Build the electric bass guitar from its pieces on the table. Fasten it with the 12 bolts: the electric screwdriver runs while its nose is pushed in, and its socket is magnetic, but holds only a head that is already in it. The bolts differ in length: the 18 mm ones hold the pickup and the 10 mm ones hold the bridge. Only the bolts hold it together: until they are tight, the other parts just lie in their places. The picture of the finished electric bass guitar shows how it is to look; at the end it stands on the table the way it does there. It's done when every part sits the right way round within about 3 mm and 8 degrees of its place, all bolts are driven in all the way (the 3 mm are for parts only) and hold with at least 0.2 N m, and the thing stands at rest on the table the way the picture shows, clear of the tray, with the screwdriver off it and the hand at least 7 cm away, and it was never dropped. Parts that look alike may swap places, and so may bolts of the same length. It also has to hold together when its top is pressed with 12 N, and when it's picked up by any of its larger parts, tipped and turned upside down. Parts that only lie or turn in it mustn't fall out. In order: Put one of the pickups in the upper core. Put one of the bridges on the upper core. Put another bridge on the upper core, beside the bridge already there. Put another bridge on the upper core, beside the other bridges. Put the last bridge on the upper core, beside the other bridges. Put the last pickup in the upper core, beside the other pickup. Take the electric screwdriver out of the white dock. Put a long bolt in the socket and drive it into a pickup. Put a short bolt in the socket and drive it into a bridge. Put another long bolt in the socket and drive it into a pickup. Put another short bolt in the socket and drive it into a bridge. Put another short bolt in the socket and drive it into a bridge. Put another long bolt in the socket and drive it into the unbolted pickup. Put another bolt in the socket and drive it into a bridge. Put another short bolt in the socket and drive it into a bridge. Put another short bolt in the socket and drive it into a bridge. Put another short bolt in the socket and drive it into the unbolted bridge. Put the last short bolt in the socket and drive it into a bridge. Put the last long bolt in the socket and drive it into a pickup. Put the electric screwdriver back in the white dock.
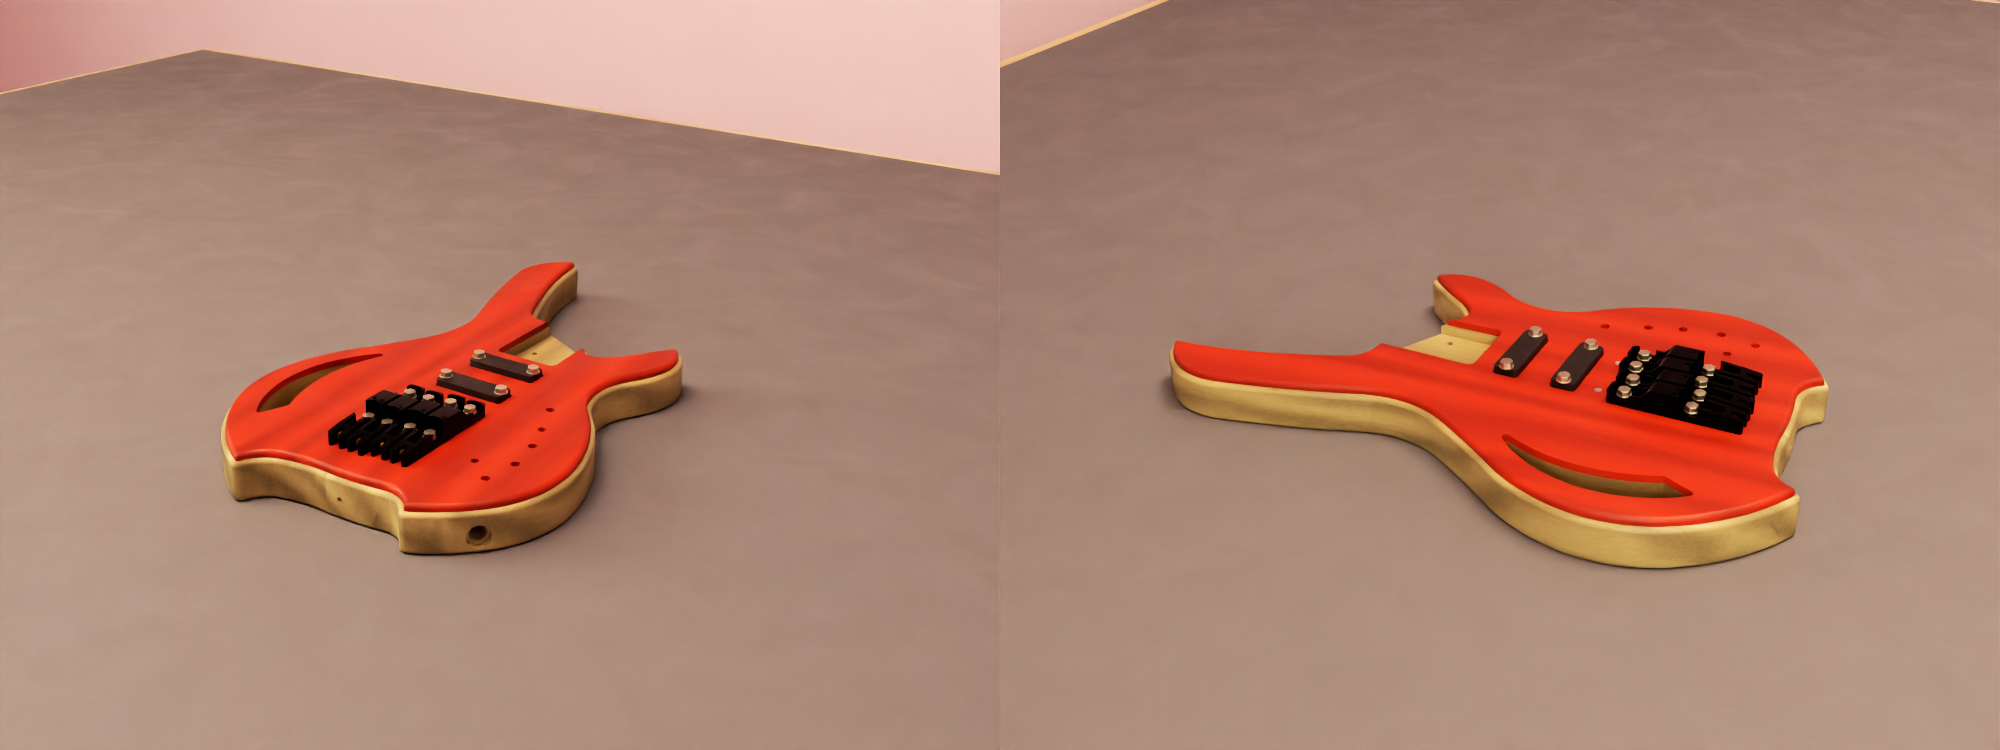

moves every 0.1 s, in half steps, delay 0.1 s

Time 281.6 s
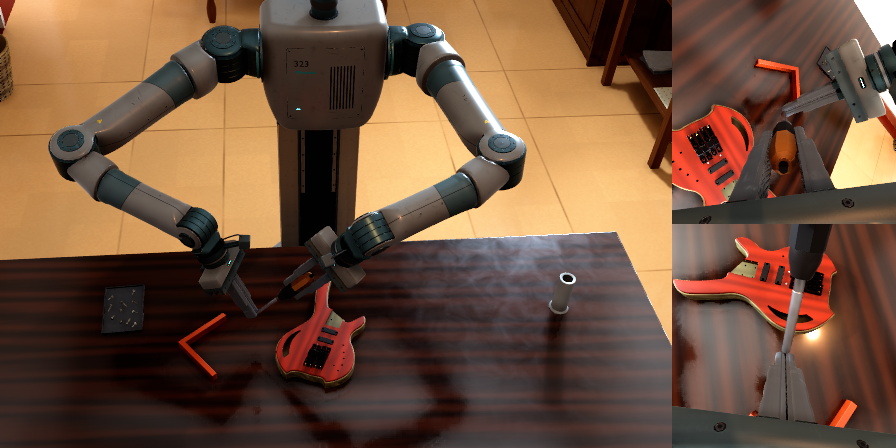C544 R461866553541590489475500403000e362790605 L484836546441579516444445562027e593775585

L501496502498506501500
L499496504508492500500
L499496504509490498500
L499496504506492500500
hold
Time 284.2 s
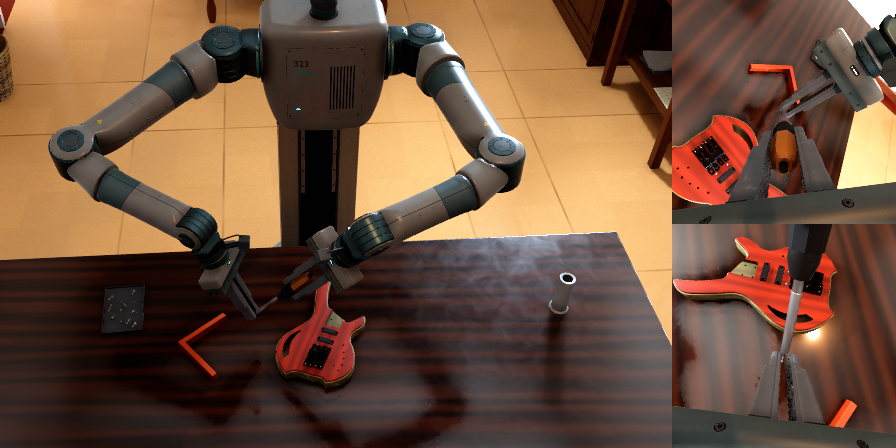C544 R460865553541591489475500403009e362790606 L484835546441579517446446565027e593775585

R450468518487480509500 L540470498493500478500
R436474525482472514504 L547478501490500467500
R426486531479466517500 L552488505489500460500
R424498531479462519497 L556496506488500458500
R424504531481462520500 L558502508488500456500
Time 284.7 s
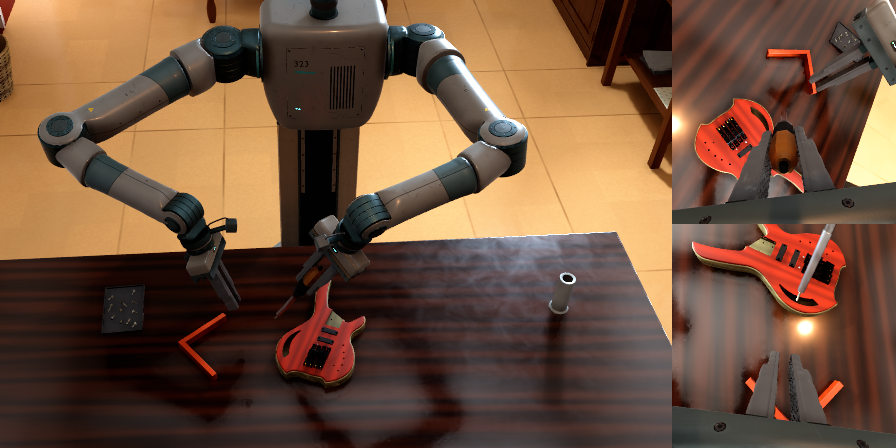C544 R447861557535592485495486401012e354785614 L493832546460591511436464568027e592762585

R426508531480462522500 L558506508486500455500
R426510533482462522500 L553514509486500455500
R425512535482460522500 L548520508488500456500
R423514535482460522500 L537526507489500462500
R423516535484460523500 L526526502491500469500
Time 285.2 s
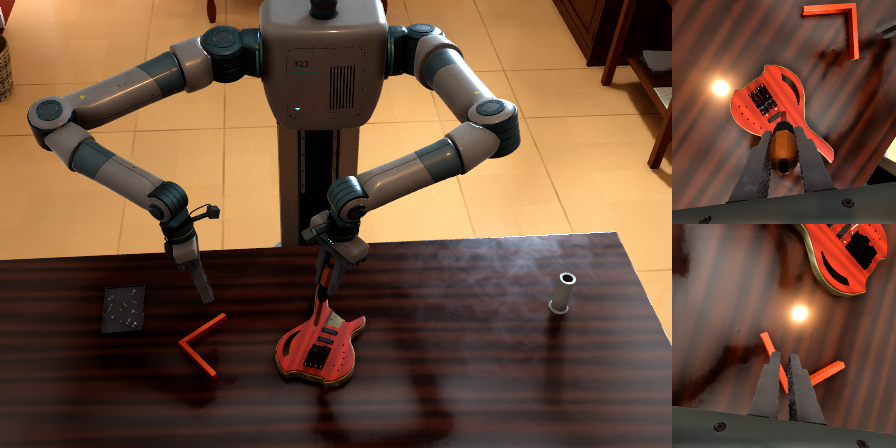C544 R431864563525595481526474407010e346783625 L503836547491600503429492570027e584751584

R425516535484460523500e473484549 L516524502495500480500
R428514534486460523500 L508520502
R428516534485460525500 L506516501
R427516535487460526500 L503512503
R425520535487460526500
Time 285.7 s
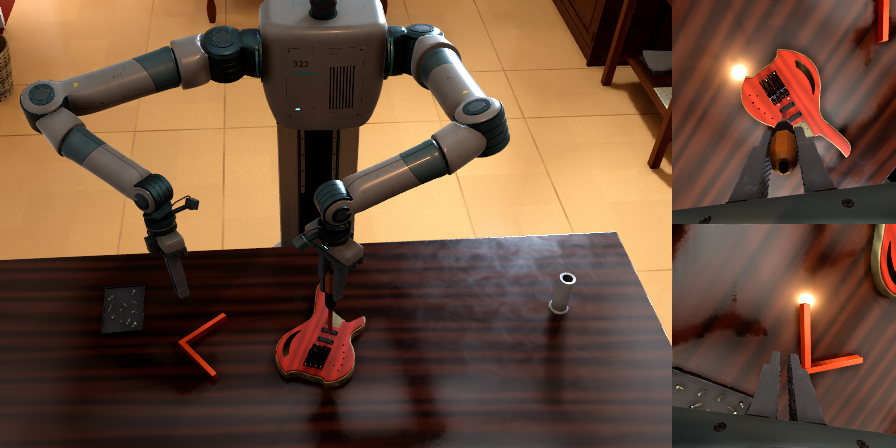C544 R415868570515596476556472422010e340780637 L505841547500600500429499570027e580751584

R423520535489460526500 L501502502
R424520533489460526500
R426520533491460527500
R428522534491460527500
R427524535493460527500
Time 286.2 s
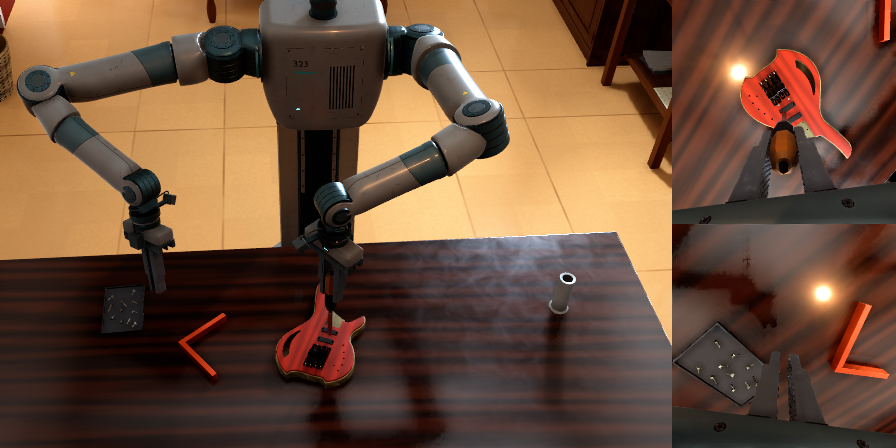C544 R399872576505596472580479444010e336778649 L505842547500600500429499570027e580752583

R430526534493462527500
R432528533493462527500
R439534530496462526500
R446540528496464526500
R464542520497472520500
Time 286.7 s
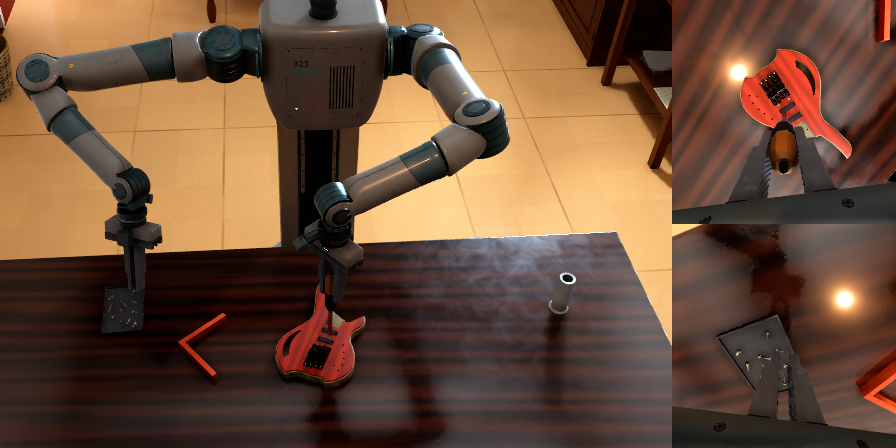C544 R385879583496595468595494470010e334777658 L505841547499600500429499570027e580752583

R478538513499482514500
R492524506
hold
R501502502
hold
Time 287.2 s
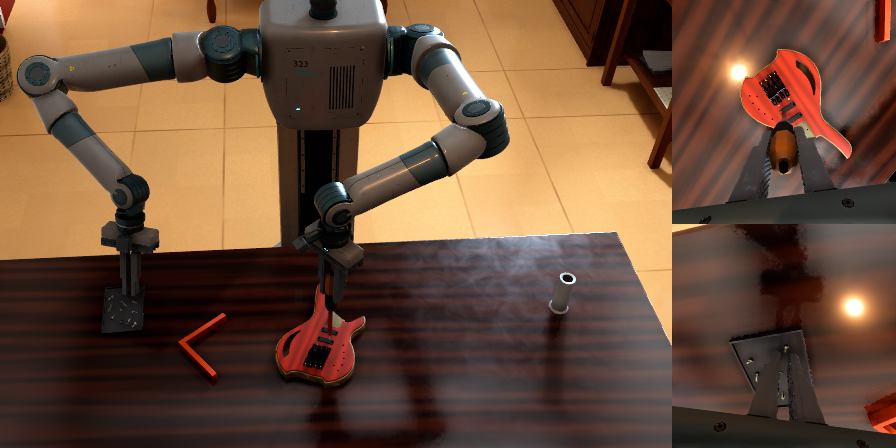C544 R382885584492594467597500478010e334778657 L505842547499600500429499570027e580752583

hold
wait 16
R501500502 L504500501
R501502502500500502500 L504502499
R501506502 L504506499
R502508500 L504506501
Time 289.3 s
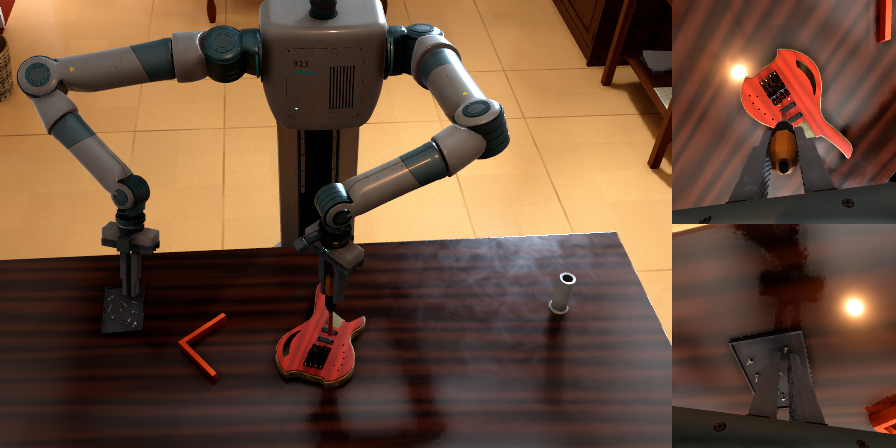C544 R382885584492594467597500477010e334779657 L505842547499600500429499570027e580752583

R502508500 L501506502
L501504502
R501502502
hold
hold
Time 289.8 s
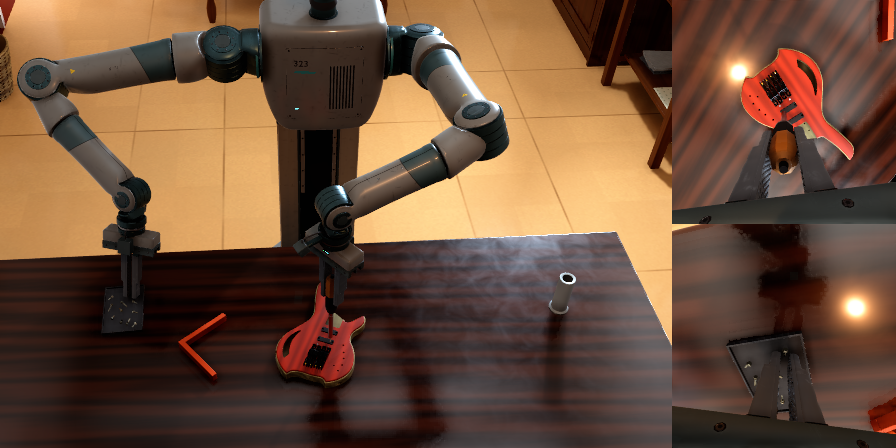C544 R382887584492594467597501478010e334779656 L505843547500600500429499570027e580753583

R502498500500500500489
hold
hold
hold
hold
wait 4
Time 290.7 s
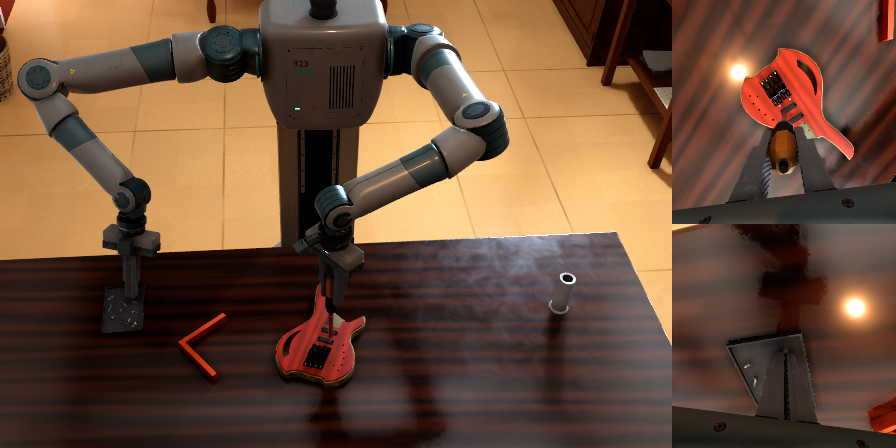C544 R382887584492594467597500478002e334779656 L505843547500600500429499570027e580753583

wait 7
L503496503
L504494501
L506494500
L508494500
L508496500
L506500501
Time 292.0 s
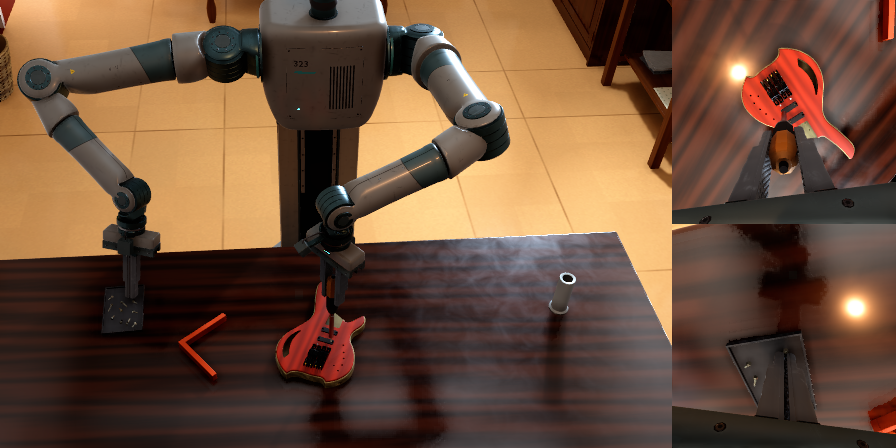C544 R382887584492594467597501478002e334779656 L506843546499600501429499570027e581753583

hold
L501502502
hold
hold
hold
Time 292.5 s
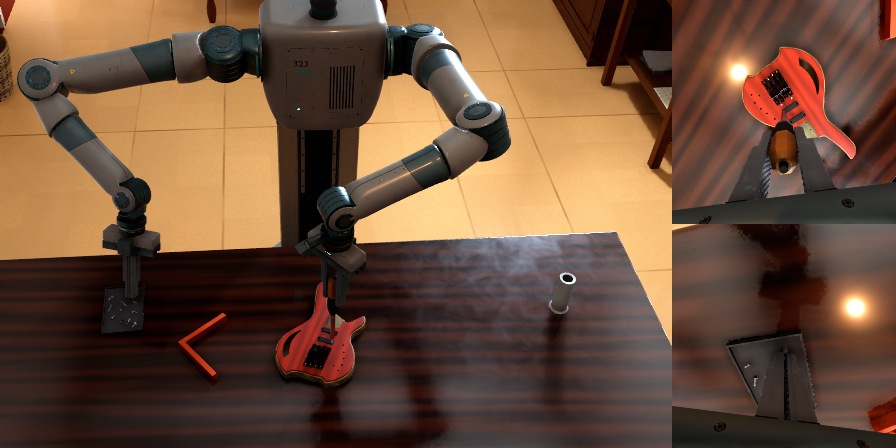C544 R382887584492594467597500478002e334779656 L506844546500600500429499570027e581753583

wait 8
L501498502
L501502502
L501504502
L501506502
L502506500
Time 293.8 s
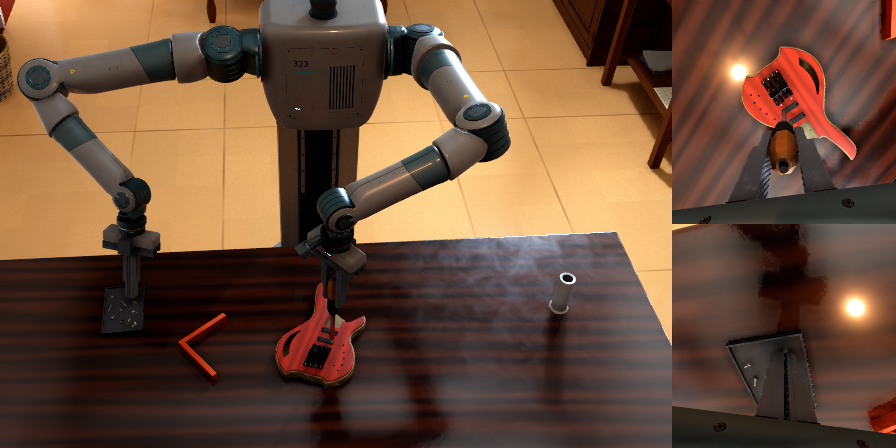C544 R382887584492594467597501478002e334779656 L506845546500600500429499570027e581754583

hold
L500500498
Le490498498
L500498500
L501500502
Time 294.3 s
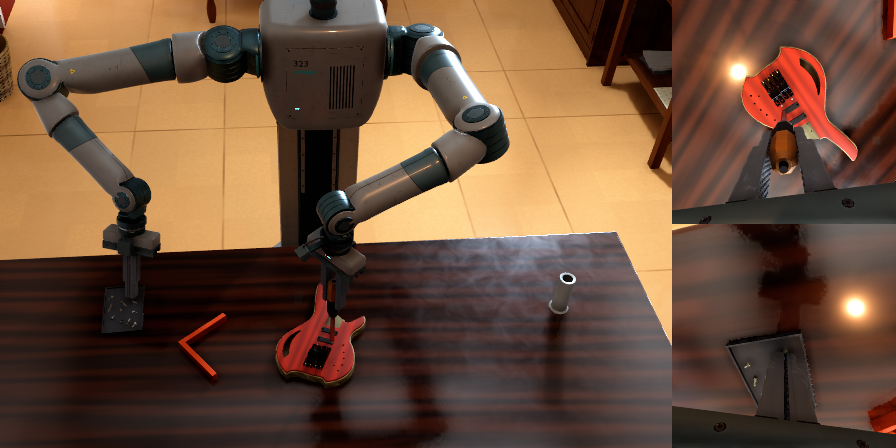C544 R382887584492594467597501478002e334779656 L506846546500600501429499570027e580754583

hold
L501500502
hold
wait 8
L501500502
L503498505
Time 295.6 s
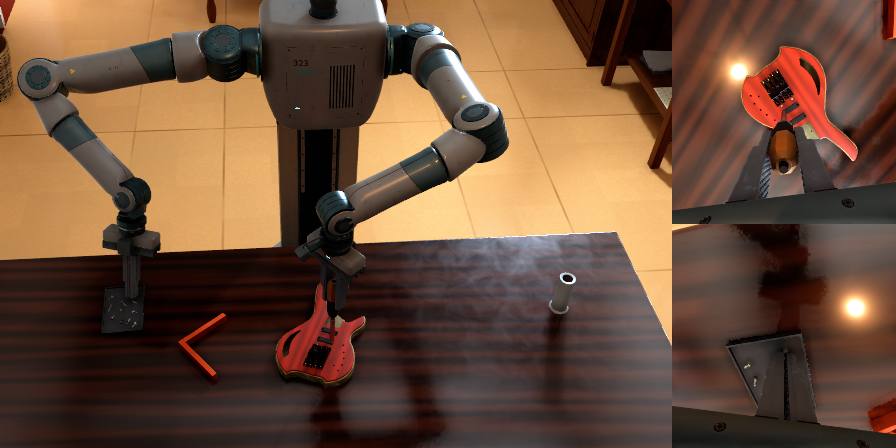C544 R382887584492594467597500478002e334779656 L506846546500600501429499570027e580754583

L502498507
L504498507
L503498505
L500498500
hold
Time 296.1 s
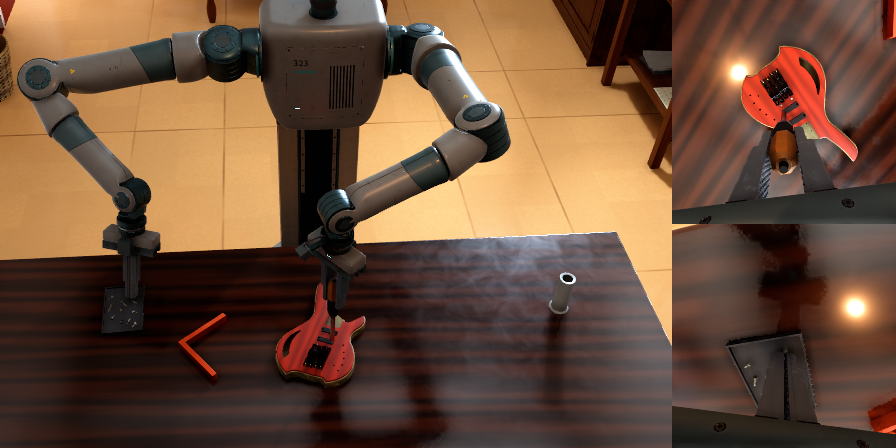C544 R382887584492594467597501478002e334779656 L506846546499600500429499570027e580754583

L502498499
L503498503
L501498504
L500498502
L500498498
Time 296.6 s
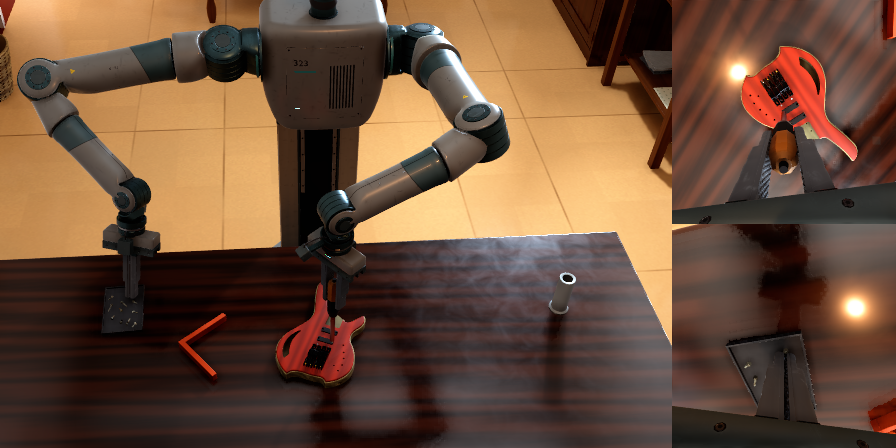C544 R382887584492594467597501478002e334779656 L506846546500600500429499570027e580754583

hold
L503498503
hold
hold
hold
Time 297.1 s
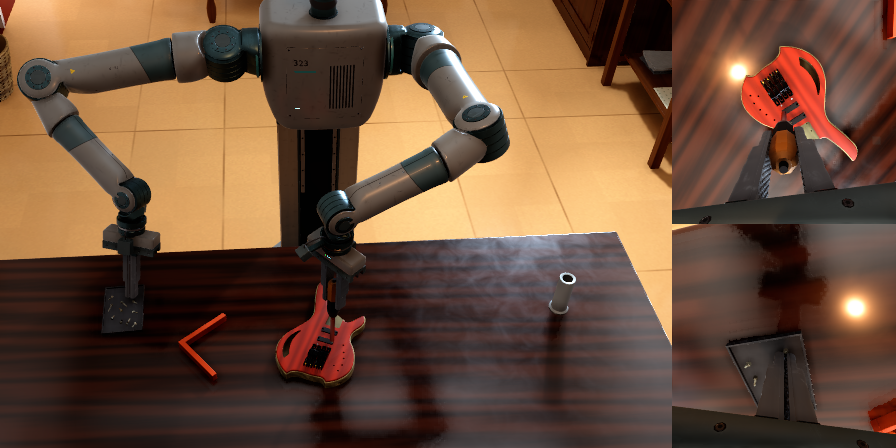C544 R382887584492594467597500478002e334779656 L506846546499600501429499570027e580754583

L501498502
hold
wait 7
R506488501500502498500 L501500502
R515466500504504493500 L501504502
R537448491508510485500 L502506500
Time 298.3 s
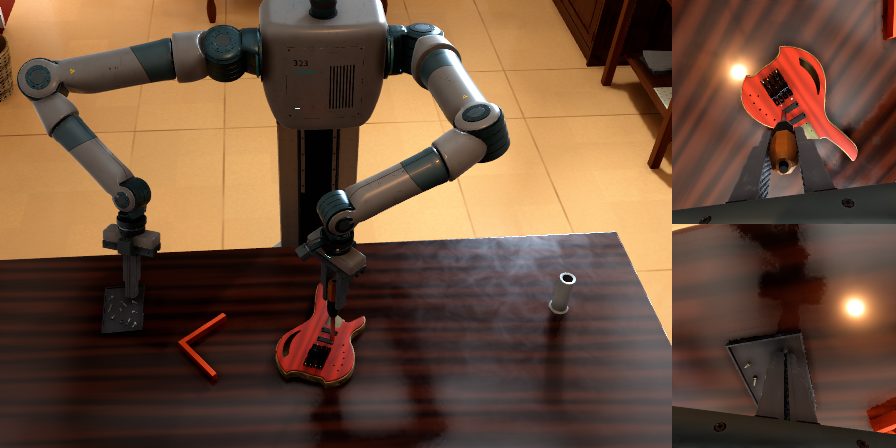C544 R383885584493594467597499477002e334778656 L506846546500600501429499570027e580754583

R573444479514516477500 L502510500
R609454467519520472500 L502510500
R631468463524522469500e530518398 L502510500
R640480461526522469500
R640486461526522469500
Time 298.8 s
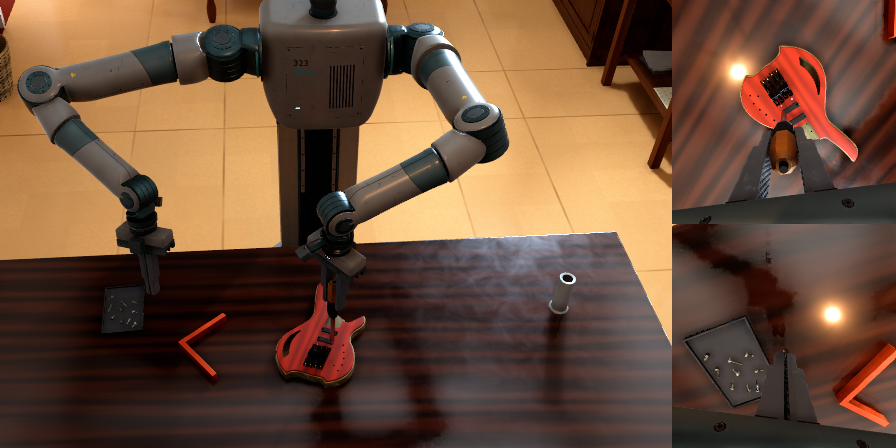C544 R403877578507598481591485462002e338780642 L506847546500600501429499570027e580755583

R640490461526522469500 L501506502
R641490457528524472500
R641490457530524472500 L501508502
R640490459530524472500e570524394
R637492462531524475500
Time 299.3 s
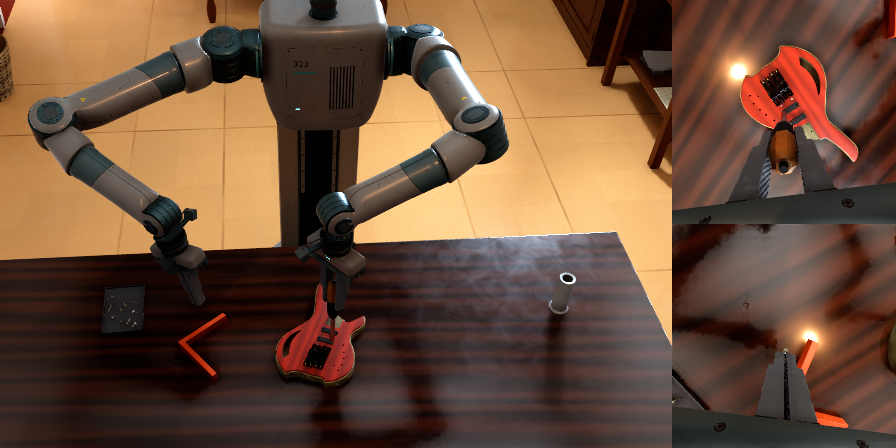C544 R432876569526597499580478444002e350786619 L506847546500600501429499570027e580755583

R636494460531524475500
R638494458532522477500
R640494459532522477500
R640492459534522480500
R641492457536522480500
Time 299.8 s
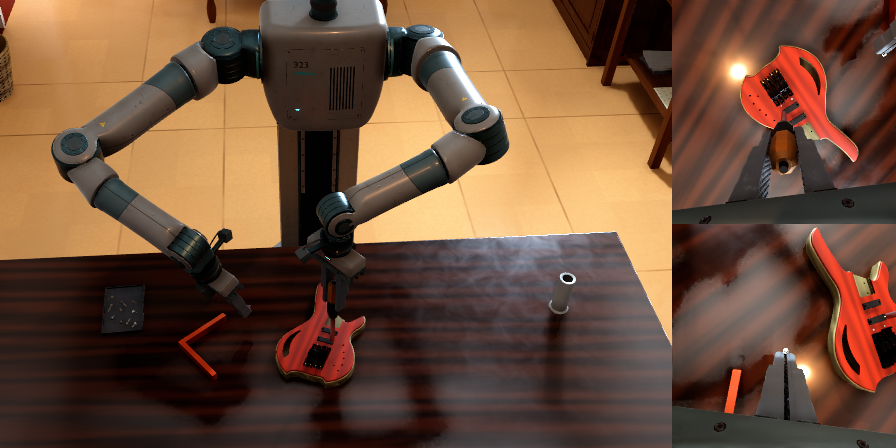C544 R461875560542589516565482426002e368793600 L506847546500600501429499570027e580755583

R639494456536520480500e611542427
R635498455538520481500 L501508502
R624506459535518484500
R605520468532516487500
R578526478523512489500
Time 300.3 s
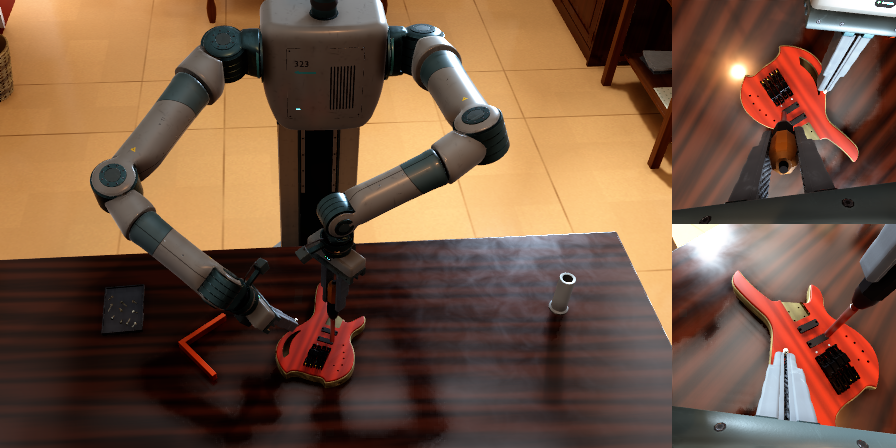C544 R488875551556577532553497415002e391802587 L506848546500600501429499570027e580755583

R544528488
R517524496505504497500 L501506502
R504518501
R500510502 L501508502
R500506500
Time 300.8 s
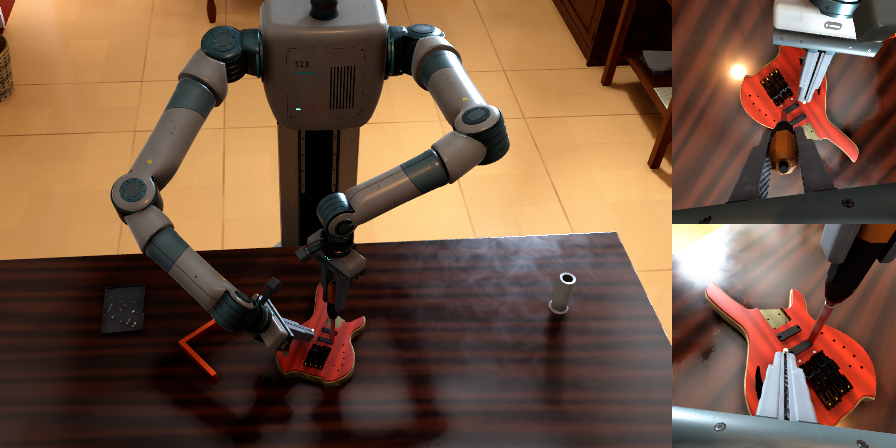C544 R493880549559573535550500414002e397807586 L506848546500600501429499570027e580755583

hold
hold
hold
hold
L503508503
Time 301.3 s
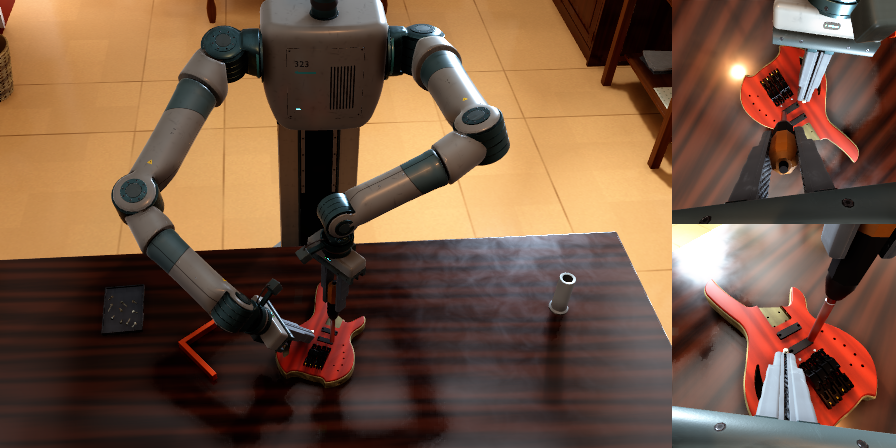C544 R493881549559573535550500414002e397807586 L506848546499600501429499570027e580755583

hold
hold
hold
L502508500
L501508502
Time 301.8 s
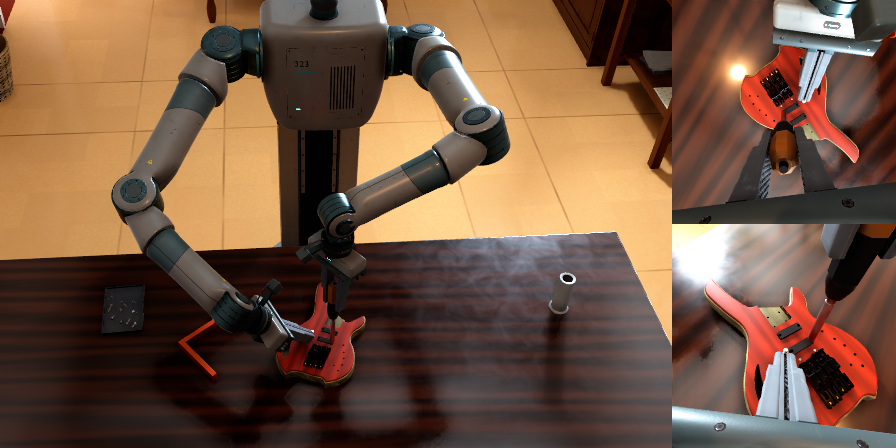C544 R493881549559573535550500414002e397807586 L506848546499600501429499570027e580755583

hold
L501508502
hold
hold
hold
